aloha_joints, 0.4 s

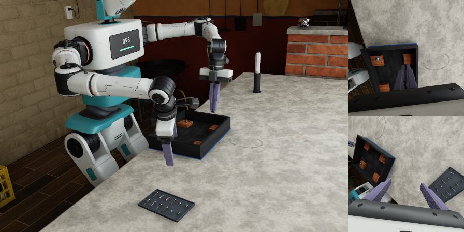R joints 85 46 -86 58 -68 94 -11, 531 -311 127, -17 40 -90, 35 -83 -43, 104. L joints 95 30 -101 88 -80 76 -29, 500 101 114, -2 -14 -99, 100 7 -3, 5. Torso joints 324. Base. Camera 1050 -1151 637, -48 80 -38, 87 49 -5
[1.659, 0.518, -1.754, 1.535, -1.390, 1.326, -0.510, 0.04, 1.485, 0.811, -1.508, 1.008, -1.183, 1.635, -0.191, 0.81, 0.324, 0.000, 0.000, 0.000]

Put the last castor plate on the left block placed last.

[1.650, 0.410, -1.864, 1.442, -1.459, 1.332, -0.580, 0.00, 1.566, 0.819, -1.664, 0.952, -1.398, 1.520, 0.083, 0.91, 0.323, 0.000, 0.000, 0.000]
